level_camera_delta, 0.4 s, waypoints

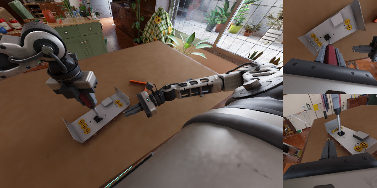R -63 374 202, -90 23 -38, -39 1 92, 2. L -197 288 205, 0 100 0, 100 0 6, 28. Base. Head -33 50. Camera 468, 0 77 64, 100 0 0

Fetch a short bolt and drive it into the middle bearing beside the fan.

R500501499499500499498 L501501500500500500472 B500500500 E501500
